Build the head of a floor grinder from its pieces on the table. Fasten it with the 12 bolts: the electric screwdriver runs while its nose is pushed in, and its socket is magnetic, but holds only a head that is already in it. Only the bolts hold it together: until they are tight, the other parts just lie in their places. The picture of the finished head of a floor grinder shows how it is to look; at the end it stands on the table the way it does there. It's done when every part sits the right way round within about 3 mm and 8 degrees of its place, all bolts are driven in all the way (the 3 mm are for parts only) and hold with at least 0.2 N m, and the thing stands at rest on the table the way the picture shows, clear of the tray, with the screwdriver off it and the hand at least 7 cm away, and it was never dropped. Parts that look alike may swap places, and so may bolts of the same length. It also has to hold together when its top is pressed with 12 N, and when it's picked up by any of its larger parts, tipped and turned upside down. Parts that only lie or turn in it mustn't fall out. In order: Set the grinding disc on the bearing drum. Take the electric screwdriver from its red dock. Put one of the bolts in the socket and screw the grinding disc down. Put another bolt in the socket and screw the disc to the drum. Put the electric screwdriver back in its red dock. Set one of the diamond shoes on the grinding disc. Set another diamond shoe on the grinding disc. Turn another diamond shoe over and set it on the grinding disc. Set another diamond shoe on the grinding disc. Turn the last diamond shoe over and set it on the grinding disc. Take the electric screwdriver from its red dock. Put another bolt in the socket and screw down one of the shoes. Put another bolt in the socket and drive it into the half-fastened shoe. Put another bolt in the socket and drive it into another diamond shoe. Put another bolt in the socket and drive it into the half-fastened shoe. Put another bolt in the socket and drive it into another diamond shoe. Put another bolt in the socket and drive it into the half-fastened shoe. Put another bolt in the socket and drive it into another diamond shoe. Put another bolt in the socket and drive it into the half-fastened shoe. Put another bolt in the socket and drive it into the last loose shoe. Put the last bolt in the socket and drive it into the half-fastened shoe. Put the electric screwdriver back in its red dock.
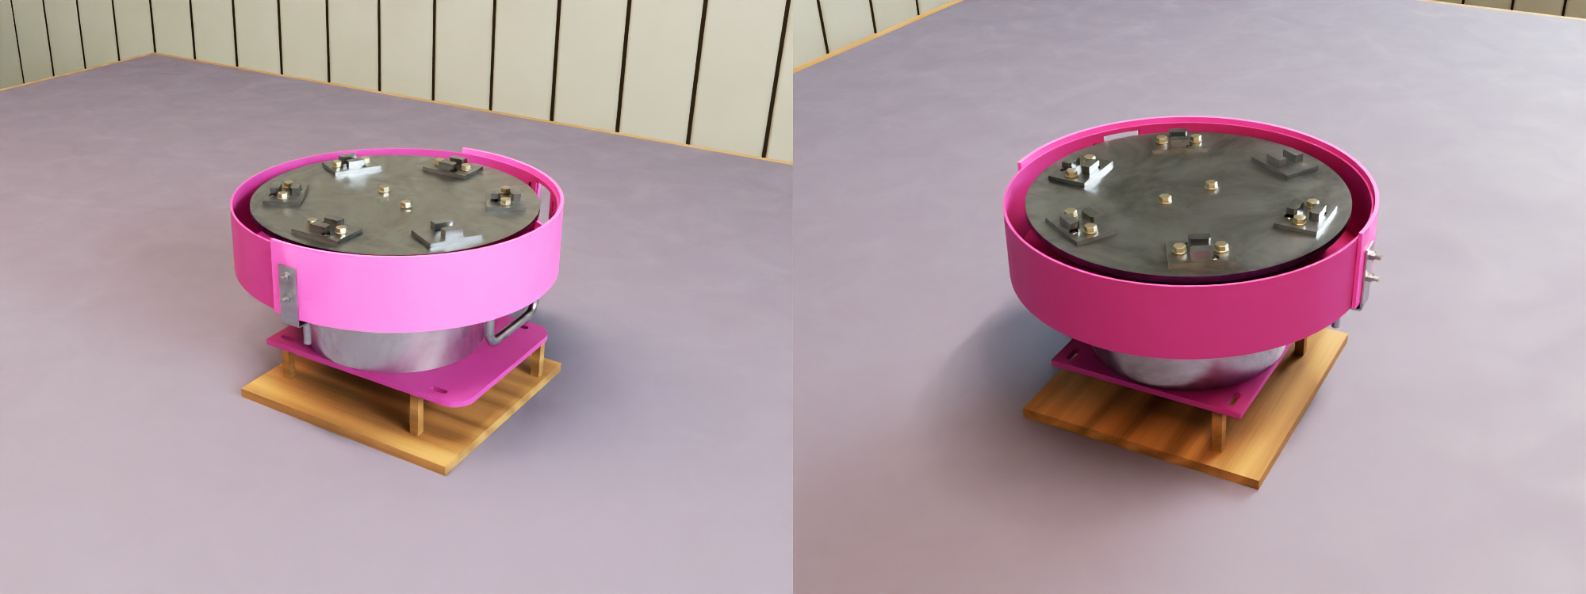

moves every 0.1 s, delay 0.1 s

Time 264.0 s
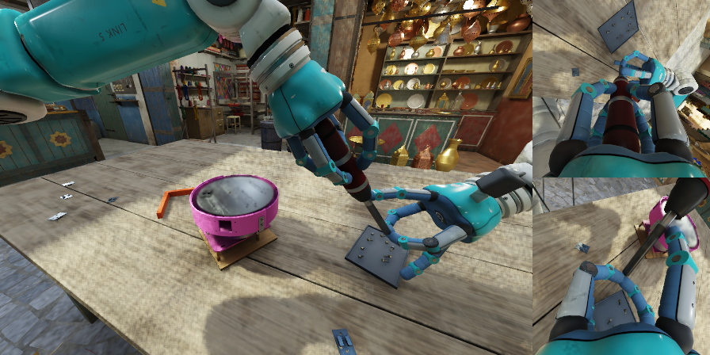C525 R549550302416554501512517598000t500495610i575500622m500505611r425500622e628519238 L527521303562579499535473590023t500518623i518500622m500482622r482500622e424494303 E507525

L500499500479472500500i467495476m498535475r534495475
L500498499478471500500i467495476m498535474r534495475
L499498499479472501500i467495476m498535475r534495475e502505498
L499498499480473501500i467495476m498535474r534495475
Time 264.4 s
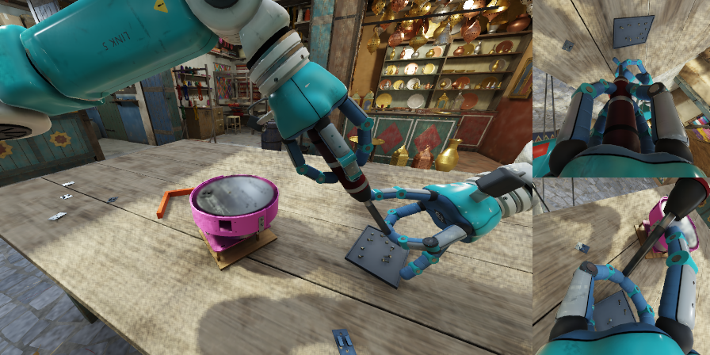C525 R549550302416554501512517598000t500495610i575500622m500505611r425500622e628519238 L527521303562579499495505600023t500518623i518500622m500482622r482500622e424498302 E507525

L499499499480474500500i467495475m498535474r534495474
L499499499483478500500i467495476m498535474r534495475
L500498499494492500500i467495475m498535474r534495474
L501498499503503500500i467495476m498535474r534495475
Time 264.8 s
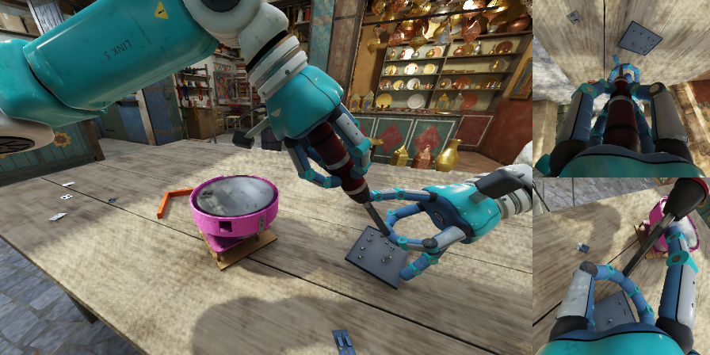C525 R549550302416554501512517598000t500495611i575500622m500505611r425500622e628519238 L527521304562578499463531588023t500518623i518500622m500482622r482500622e425502301 E507525

L500498499500499501500i467495476m498535474r534495475
L500498500495492501500i467495476m498535474r534495475
L500497500498496500500i467495476m498535474r534495475
L500497499503503500500i467495476m498535475r534495475
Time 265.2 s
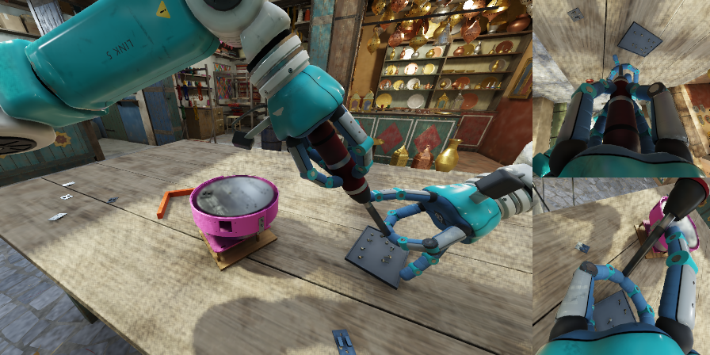C525 R549550302416554501512517598000t500495611i575500622m500505611r425500622e628519238 L527521304562579499460532586023t500518623i518500622m500482622r482500622e425502301 E507525

Li467495476m498535474r534495475
Li467495476m498535474r534495475
Li467495476m498535474r534495475
Li467495476m498535474r534495475
Li467495476m498535474r534495475
Li467495476m498535474r534495475
Li467495476m498535474r534495475
Li467495476m498535474r534495475
Li467495476m498535474r534495475
Li467495476m498535474r534495475
Li467495476m498535474r534495475
Li467495475m498535473r534495475
Li467495475m498535473r534495475
L499497499i467495476m498535474r534495475
L499496499499498500500t500477486i467495475m498535474r534495475
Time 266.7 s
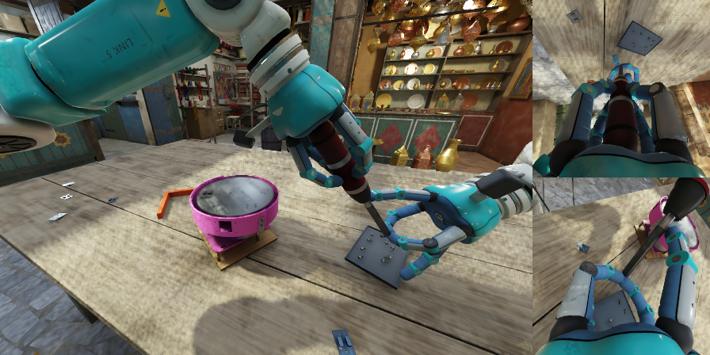C525 R549550302416554501512517598000t500495611i575500622m500505611r425500622e628519238 L527521304562579499463530588023t500518623i518500622m500482622r482500622e425502301 E507525

L499496499494491500500i467495476m498535474r534495475
L499497499487483500500i467495475m498535473r534495475
L499497499483477500500i467495475m498535473r534495475
L499497499483478500500i467495475m498535473r534495475
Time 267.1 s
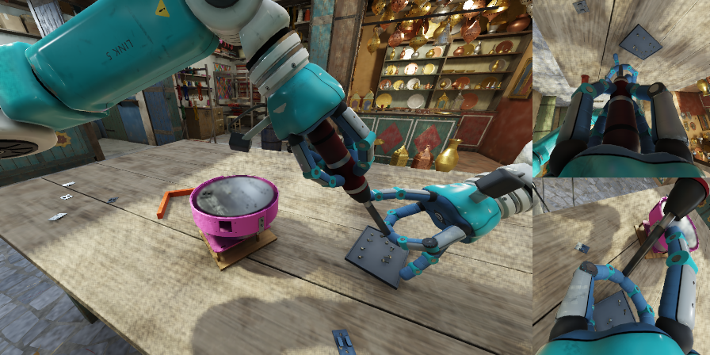C525 R549550302416554501512517598000t500495611i575500622m500505611r425500622e628519238 L527521304562579499448541575023t500518623i518500622m500482622r482500622e426503300 E507525

L499498498494492500500i467495475m498535474r534495475
L500498499504504500500i467495475m498535473r534495475
L500498499503503500500i467495475m498535473r534495475
L500498500499498500500i467495476m498535474r534495475
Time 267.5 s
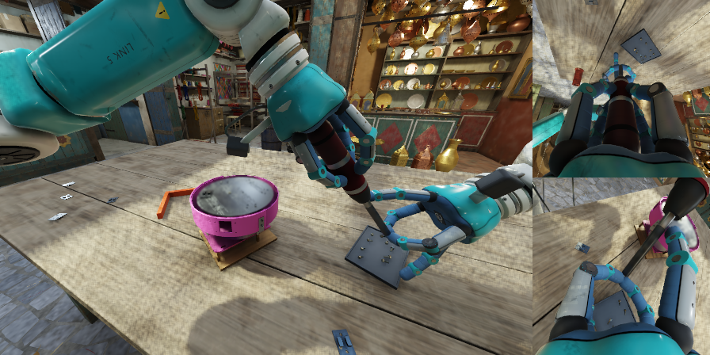C525 R549550302416554501512517598000t500495611i575500622m500505611r425500622e628519238 L527521303562579499441547566023t500518623i518500622m500482622r482500622e426504300 E507525

Li467495476m498535474r534495475
Li467495475m498535474r534495475
Li467495475m499535474r534495475
Li467495475m499535474r534495475
Li467495476m499535474r534495475
Li467495476m499535474r534495475
Li467495475m499535474r534495475
Li467495475m499535474r534495475
Li467495475m499535474r534495475
Li467495475m499535474r534495475
Li467495475m499535474r534495475
Li467495475m499535474r534495475
Li467495475m499535474r534495475
Li467495475m499535474r534495475
Li467495475m499535474r534495475
Li467495475m499535474r534495475
Li467495475m499535474r534495475
Li467495475m499535474r534495475
Li467495475m499535474r534495475
Li467495475m499535474r534495475
Li467495475m499535474r534495475
Li467495475m499535474r534495475
Li467495475m499535474r534495475
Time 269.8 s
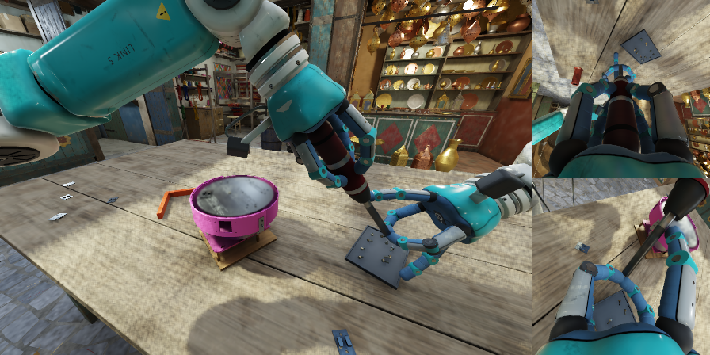C525 R549550302416554501512517598000t500495611i575500622m500505611r425500622e628519238 L527521304562579499440548564023t500518623i518500622m500482622r482500622e426505300 E507525

Li467495475m499535474r534495475
Li467495475m499535474r534495475
Li467495475m499535474r534495475
R500497498 Li467495476m499535474r534495476
Li467495476m499535474r534495476
Li467495475m499535474r534495475
Rm500490492 L500498499i467495475m499535474r534495475
R499498499t500503497m500495496 Li467495475m499535474r534495475
Rt500499500m500500501 Li467495475m499535474r534495475
Rt500498500m500502500 Li467495476m499535474r534495476
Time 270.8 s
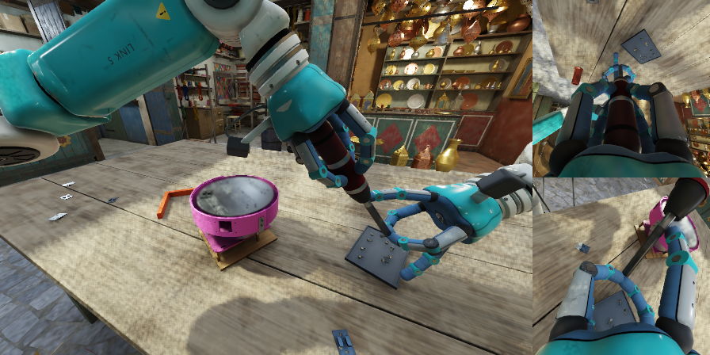C525 R549550302416554501512517598000t500495611i575500622m500505611r425500622e628519238 L527521303562579499440548564023t500518623i518500622m500482622r482500622e426505300 E507525

R499497499t500497500m500503500 Li467495476m499535474r534495476
Rt500497500m500503499 Li467495475m499535473r534495475
Li467495475m499535473r534495475
Rm500501500 Li467495475m499535473r534495475
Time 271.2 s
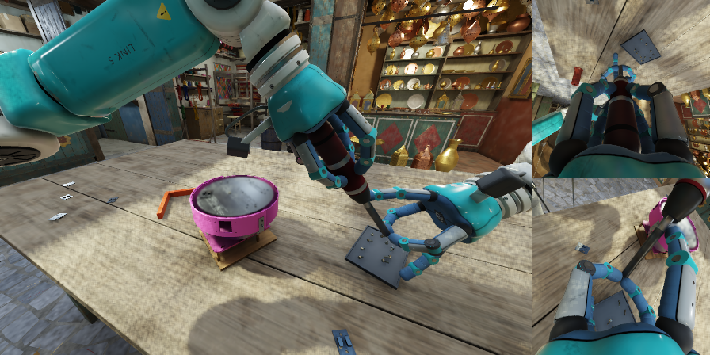C525 R548550302416554501512517598004t500492611i575500622m500509611r425500622e628519238 L527521304562579499440548564023t500518623i518500622m500482622r482500622e426505300 E507525

Rt500499500m500501500 Li467495475m499535473r534495475
Rt500499500m500502500 Li467495475m499535473r534495475
Li467495475m499535473r534495475
R501498499m500501500 Li467495475m499535473r534495476
R503498499i508500496r492500496 Li467495475m499535473r534495476
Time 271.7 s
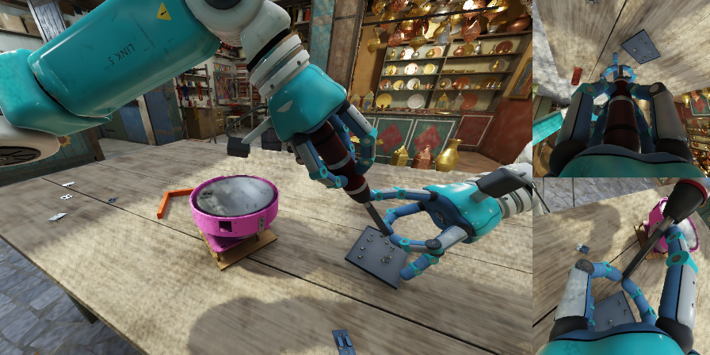C525 R549550302416554501512517598007t500490611i575500622m500511611r425500622e628519238 L527521304562579500440547564023t500518623i518500622m500482622r482500622e426505300 E507525

R507497499t500499500i512500494r486500492 L498497499i467495475m499535473r534495476
R512496499i514500491r486500492 L495497499i467495475m499535473r534495475
R516494498500499499500i513500491r487500491 L488495499i467495475m499535473r534495475
R520492498500499497500i508500493 L481492499i467495475m499535473r534495476
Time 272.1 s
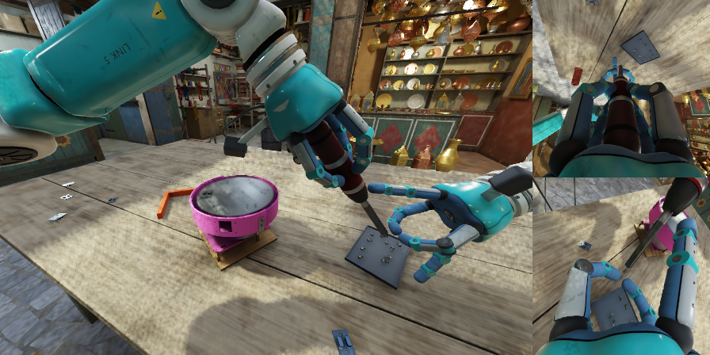C525 R553549302416554501512517598008t500490611i588500615m500511611r412500615e629518237 L526521303562579500440547564023t500518623i518500622m500482622r482500622e425505300 E507525

R520485498500500492500i508500494r493500495 L477487502500500501500i467495476m499535474r534495476
R516478496500500486500 L477481504499500503500i467495475m499535473r534495476
R510472494500500480500 L477477512500500507500i467495476m499535473r534495476
R506467492500500476500r499500499 L476478521500500512500i467495475m499535473r534495476
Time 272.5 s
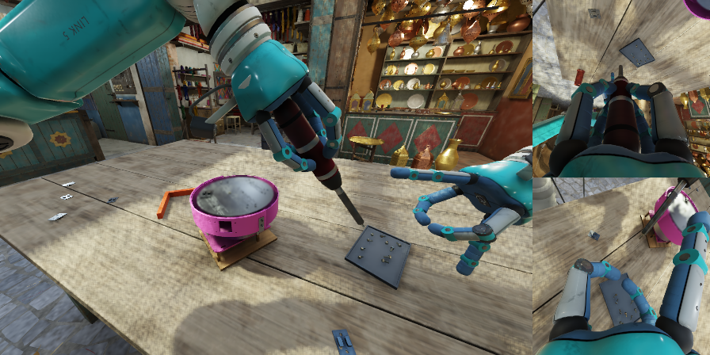C525 R561542301425567501514515598008t500489611i595500610m500511611r404500609e634510236 L516515305559581499438546564023t500518623i518500622m500482622r482500622e418502300 E507525

R504464491499500475500 L475482530500500516500i467495475m499535473r534495476
R502465492499500474500 L473487537500500520500i467495475m499535473r534495476
R502465492500500473500 L470490542500500523500i467495475m499535473r534495476
R503463492500500473500 L469492543501500524500i467495475m499535473r534495476
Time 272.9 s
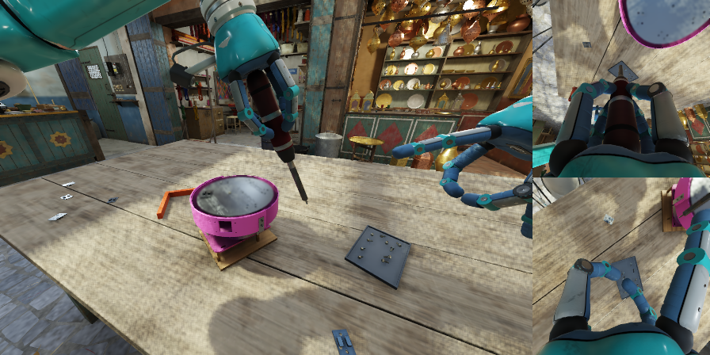C525 R563528297457590500519509598008t500489611i596500609m500511611r404500608e637493245 L504510320535594499428527564023t500518623i518500622m500482622r482500622e418488304 E507525

R503464492499500475500 L471494537501500522500i467495476m499535473r534495476e512466505
R502466493499500477500 L475496531500500519500i467495475m499535473r534495476e511467503
R501474495500500482500 L481498523500500514500i467495476m499535474r534495476
R500482496500500488500e490479514 L489499514501500508500i467495476m499535474r534495476e506486500
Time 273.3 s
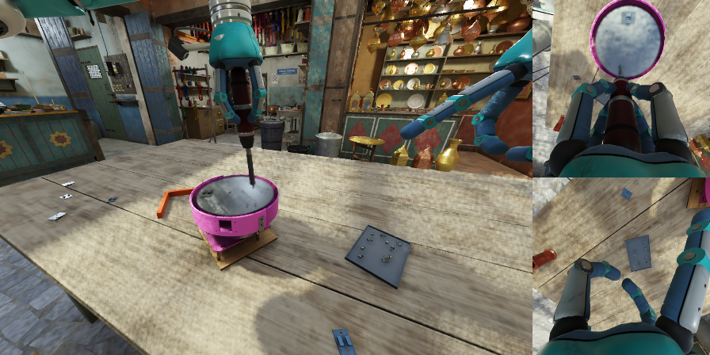C525 R565513295492600500522502598008t500489611i596500609m500511611r404500608e631479258 L491509336505600499423504564023t500518623i518500622m500482622r482500622e424473306 E507525

R500491497500500494500 L496500505501500504500i467495476m499535474r534495476
R500495498 Li467495476m499535474r534495476
Li467495476m499535474r534495476
L500498499i467495476m499535474r534495476
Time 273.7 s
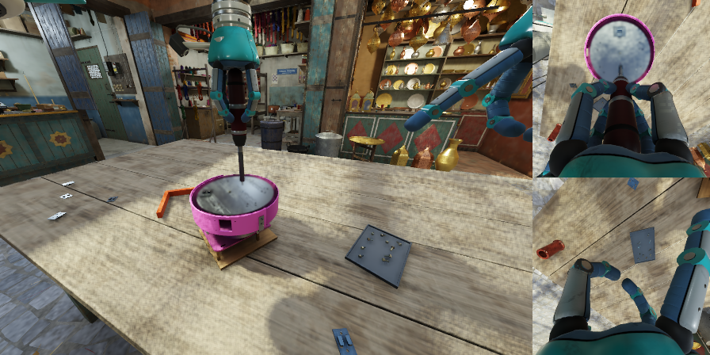C525 R565510294500600500522500598008t500489611i596500609m500511611r404500608e628472262 L489509339499600500423500564023t500518623i518500622m500482622r482500622e426469306 E507525

Li467495476m499535474r534495476
R500499499 Li467495476m499535474r534495476
Li467495476r534495476
Li467495476r534495476
Li467495476r534495476
Li467495476r534495476
Li467495476r534495476
Li467495476r534495476
Li467495476r534495476
L500499499i467495476r534495476
L499502498i467495476r534495476
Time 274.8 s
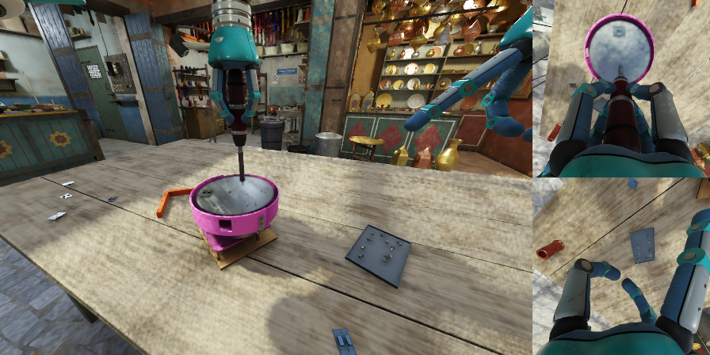C525 R565510294500600500522500598008t500489611i596500609m500511611r404500608e628473262 L489509339499600500423500564023t500518623i518500622m500482622r482500622e426469306 E507525

L499505498i467495476r534495476
L500505498i467495476r534495476
L500504498i467495476r534495476
L500502498i467495476r534495476
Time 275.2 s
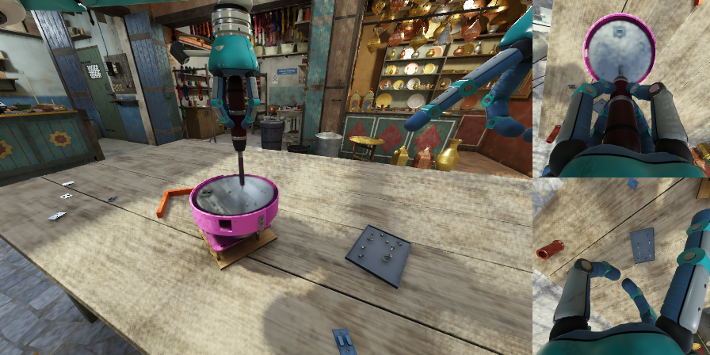C525 R565510294500600500522500598008t500489611i596500609m500511611r404500608e628473262 L489512339500600500423500564023t500518623i518500622m500482622r482500622e425470306 E507525

L500501498i467495476r534495476
L499502499i467495476r534495476
L499501499i467495476r534495476
Li467495476r534495476
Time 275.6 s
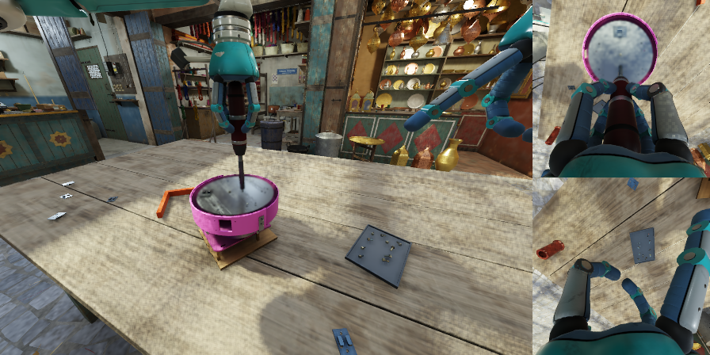C525 R565510294500600500522500598008t500489611i596500609m500511611r404500608e628473262 L489513338499600500423500564023t500518623i518500622m500482622r482500622e425471306 E507525

Li467495476r534495476
Li467495476r534495476
Li467495476r534495476
Li467495476r534495476
Li467495476r534495476
Li467495476r534495476
Li467495476r534495476
Li467495476r534495476
L500498499i467495476r534495476
L500500499i467495476r534495476
L500502499i467495476r533495476
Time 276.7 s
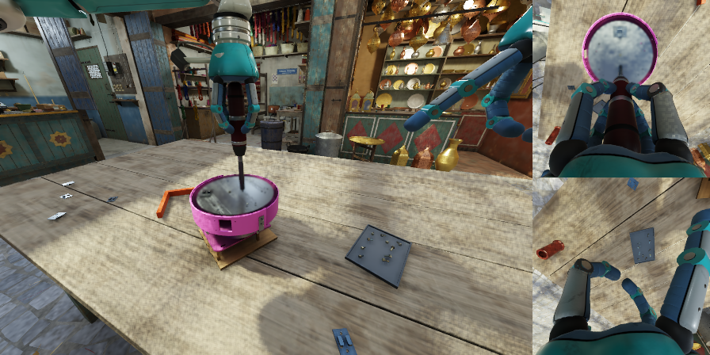C525 R565510294500600500522500598008t500489611i596500609m500511611r404500608e628473262 L489514338500600500423500564023t500518623i518500622m500482622r482500622e424471306 E507525

L500501499i467495476r533495476
Li467495475r533495476
Li467495475r533495476
Li467495475r533495476
L499501499i467495475r533495476
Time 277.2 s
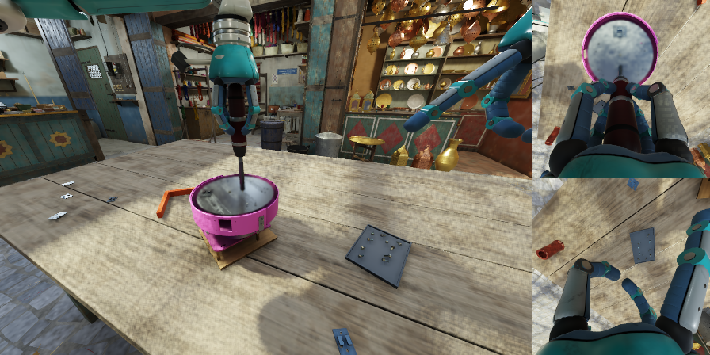C525 R565510294500600500522500598008t500489611i596500609m500511611r404500608e628473262 L489514338500600500423500564023t500518623i518500622m500482622r482500622e425472306 E507525

L499502499i467495475r533495476
L500503499i467495475r533495476
Li467495475r533495476
Li467495475r533495476
L499503499i467495475r533495476
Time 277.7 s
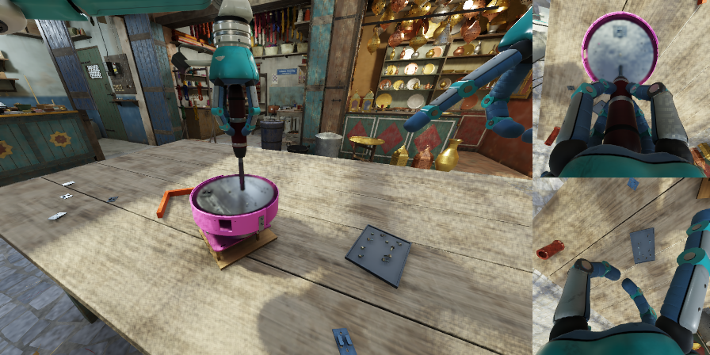C525 R565510294500600500522500598008t500489611i596500609m500511611r404500608e628473262 L489514338500600500423500564023t500518623i518500622m500482622r482500622e425472307 E507525

Li467495475r533495476
Li467495476r533495477
Li467495476r533495477
L500503499i467495475r533495476
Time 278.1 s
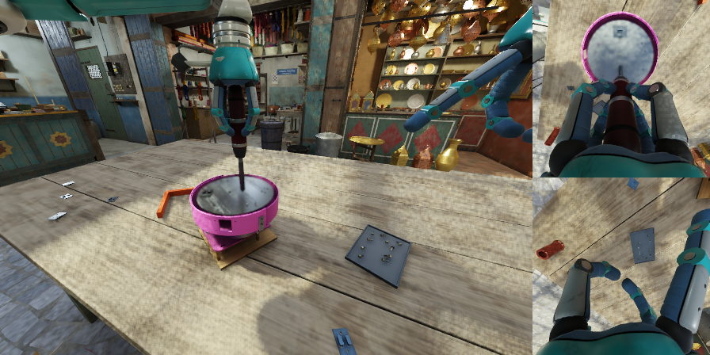C525 R565510294500600500522500598008t500489611i596500609m500511611r404500608e628473262 L489515338500600500423500564023t500518623i518500622m500482622r482500622e424472307 E507525

Li467495475r533495476
Li467495475r533495476
L499503499i467495476r533495476
Li467495475r533495476
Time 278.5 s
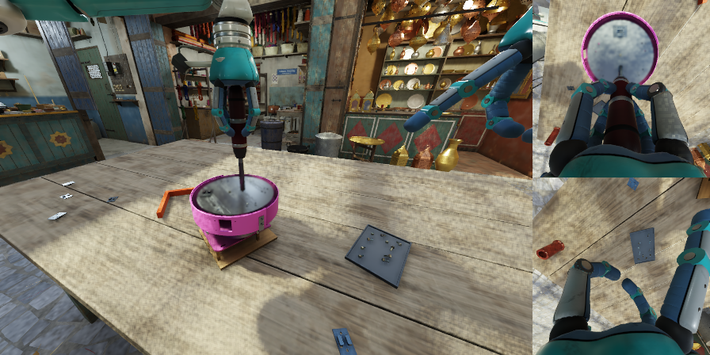C525 R565510294500600500522500598008t500489611i596500609m500511611r404500608e628473262 L489515338500600500423500564023t500518623i518500622m500482622r482500622e424472307 E507525

Li467495475r533495476
Li467495476r533495477
L499503500i467495476r533495477
Li467495475r533495476
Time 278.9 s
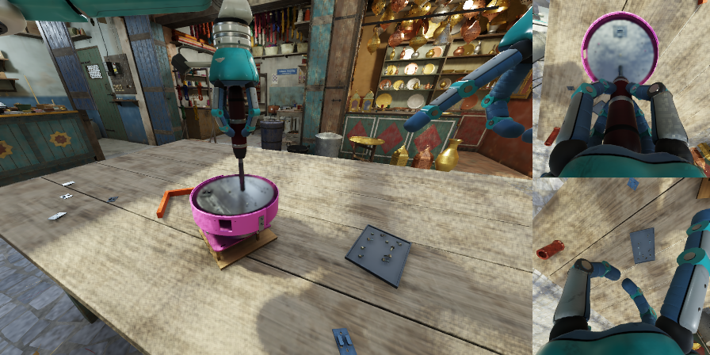C525 R565510294500600500522500598008t500489611i596500609m500511611r404500608e628473262 L489515338500600500423500564023t500518623i518500622m500482622r482500622e424472307 E507525

L500503499i467495476m500534475r533495476
L500503499i467495476r533495476
Li467495476m500535474r533495476
L499503499i467495475r533495476
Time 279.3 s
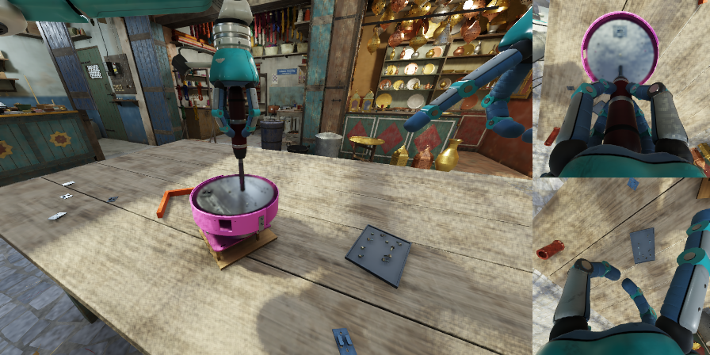C525 R565510294500600500522500598008t500489611i596500609m500511611r404500608e628473262 L489515339500600500423500564023t500518623i518500622m500482622r482500622e424472307 E507525

Li467495476r533495477
Li467495476m500534475r533495477
Li467495476r533495476
L500503499i467495476r533495477
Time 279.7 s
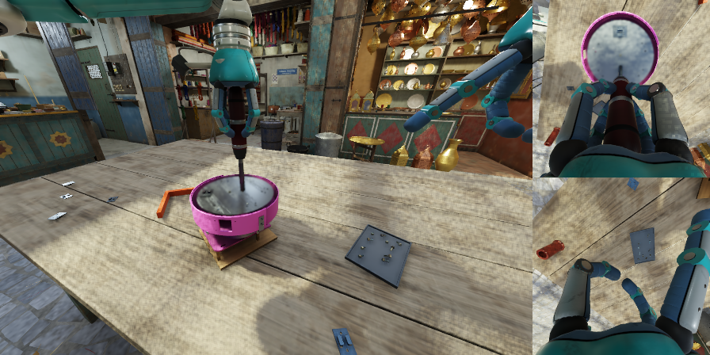C525 R565510294500600500522500598008t500489611i596500609m500511611r404500608e628473262 L489515338500600500423500564023t500518623i518500622m500482622r482500622e424472306 E507525

Li467495475m500535474r533495476
Li467495476r533495476
L499503499i467495475r533495476
Li467495476m500534475r533495477
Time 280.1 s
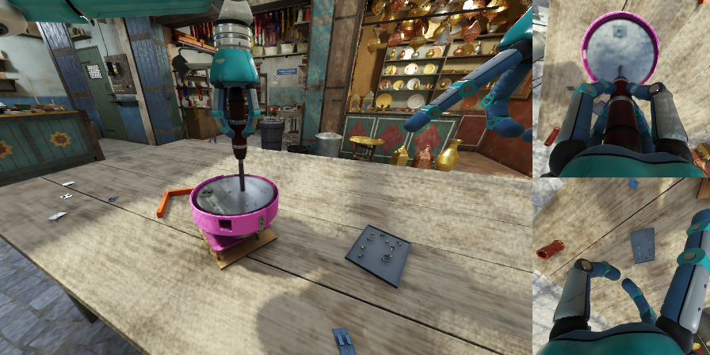C525 R565510294500600500522500598008t500489611i596500609m500511611r404500608e628473262 L489515338500600500423500564023t500518623i518500622m500482622r482500622e424473307 E507525

Li467495476r533495477
Li467495476r533495477
L500503500i467495476m500535474r533495476
Li467495476r533495476
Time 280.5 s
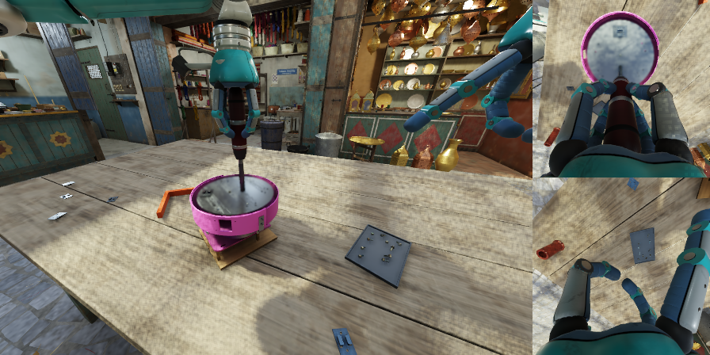C525 R565510294500600500522500598008t500489611i596500609m500511611r404500608e628473262 L489516338500600500423500564023t500518623i518500622m500482622r482500622e424473307 E507525

L499503499i467495476m500534475r533495477
Li467495476r533495476
Li467495476r533495477
Li467495476m500535474r533495476
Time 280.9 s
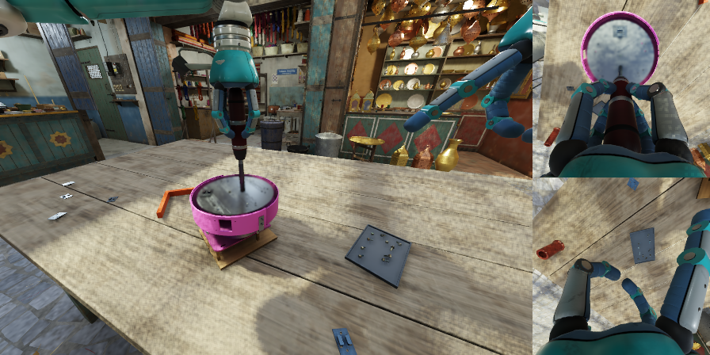C525 R565510294500600500522500598008t500489611i596500609m500511611r404500608e628473262 L489516338500600500423500564023t500518623i518500622m500482622r482500622e424473307 E507525

L500503499i467495476r533495476
Li467495476m500534475r533495477
Li467495476r533495477
L499503499t500477485i467495476r533495476
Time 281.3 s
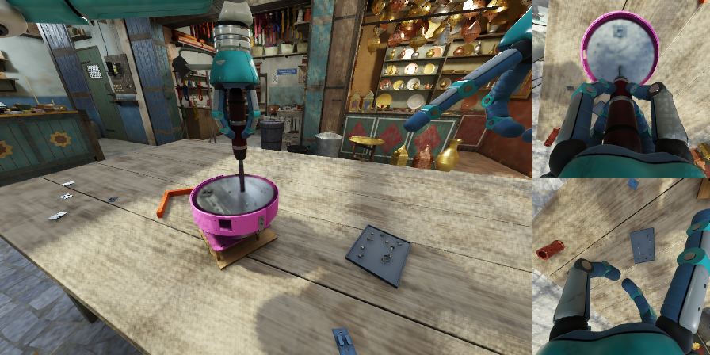C525 R565510294500600500522500598008t500489611i596500609m500511611r404500608e628473262 L489516338500600500423500564023t500518623i518500622m500482622r482500622e424473307 E507525

Li467495476r533495476
Li467495476r533495476
Li467495476r533495476
Li467495476r533495477
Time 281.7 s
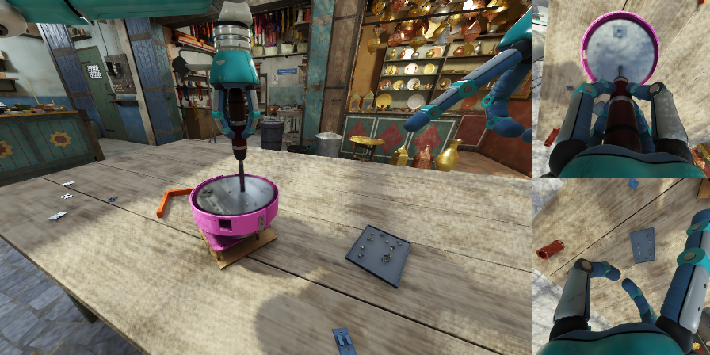C525 R565510294500600500522500598008t500489611i596500609m500511611r404500608e628473262 L489516338500600500423500564023t500518622i518500622m500482622r482500622e424473307 E507525

Li467495476r533495477
Li467495476r533495477
Li467495476r533495476
Li467495476r533495476
Li467495476r533495477
Li467495476r533495477
Li467495476r533495477
Li467495476r533495476
Li467495476r533495476
Li467495476r533495477
Li467495476r533495477
Li467495476r533495477
Li467495476r533495476
Li467495476r533495476
Li467495476r533495477
Li467495476r533495477
Li467495476r533495477
Li467495476r533495476
Li467495476r533495476
Li467495476r533495476
Lt500477486i467495476r533495477
Li467495476r533495477
Li467495476r533495477
Li467495476r533495476
Li467495476r533495476
Li467495476r533495477
Li467495476r533495477
Li467495476r533495477
Li467495476r533495476
Li467495476r533495476
Li467495476r533495477
Li467495476r533495477
Li467495476r533495477
Li467495476r533495476
Li467495476r533495476
Li467495476r533495477
Li467495476r533495477
Li467495476r533495477
Li467495476r533495476
Li467495476r533495476
Li467495476r533495476
Li467495476r533495477
Li467495476r533495477
Li467495476r533495477
L499501500i467495476r533495476
L499498500i467495476r533495476
L500493499i467495476r533495476
L500487499i467495476r533495477
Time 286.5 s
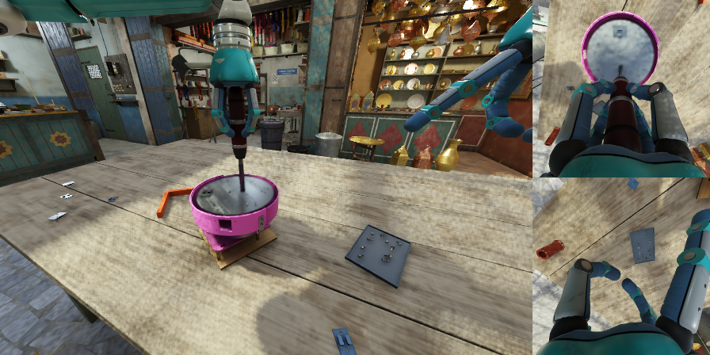C525 R565510294500600500522500598008t500489611i596500609m500511611r404500608e628473262 L489515338500600500423500564023t500518622i518500622m500482622r482500622e424472306 E507525

L497475496i467495476m500535474r533495476
L494465492i467495476r533495477e492477498
L486463484i467495476r533495476e483470496
L479463477i467495476r533495476e473466492
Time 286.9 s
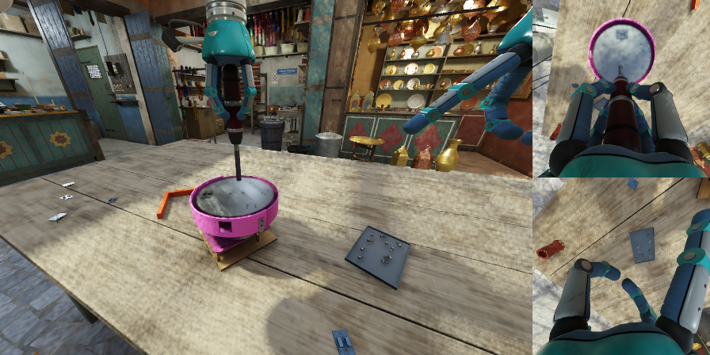C525 R565511294500600500522500598008t500489611i596500609m500511611r404500608e628474262 L487506336500600500423500564023t500518623i518500622m500482622r482500622e423469306 E507525

L472465471i467495476r533495476e466471488
L467466468i467495476r533495476e462470483
L465466465i467495476r533495476
L465467464i467495476r533495476
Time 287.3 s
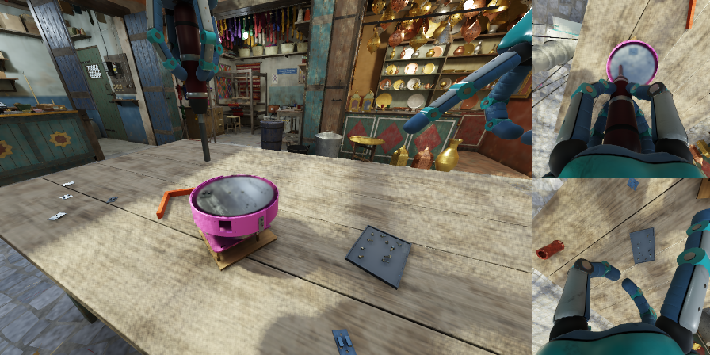C525 R565510294500600500522500598008t500489611i596500609m500511611r404500608e628473262 L474490324500600500423500564023t500518623i518500622m500482622r482500622e409454301 E507525

L467472466i467495476r533495476
L469475469i467495476r533495476e469486478
L477481476i467495476r533495476
L485487484500500500500i467495476r533495476
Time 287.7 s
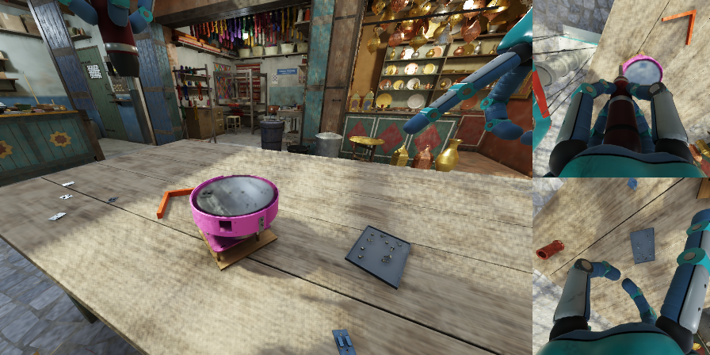C525 R565511294500600500522500598008t500489611i596500609m500511611r404500608e628473262 L460480310500600500423499564023t500518623i518500622m500482622r482500622e394446292 E507525

L493492492i467495476r533495476
Li467495476r533495476
Li467495476r533495476
Li467495476r533495476
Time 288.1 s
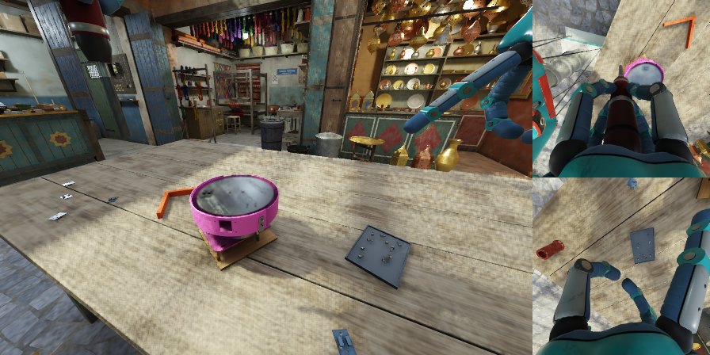C525 R565510294500600500522500598008t500489611i596500609m500511611r404500608e628473262 L457478307500600500423500564023t500518623i518500622m500482622r482500622e390445289 E507525

R500498499 Li467495476r533495476
Li467495476r533495476
Li467495476r533495476
Li467495476r533495476
R499498500500499500500 L498497498i467495476r533495476 B500500506
R494498503500498500500 L493497496500498500500i467495476r533495476 B500500521
R486498508500496500500 L485498492500495500500i467495476r533495476 B500500540
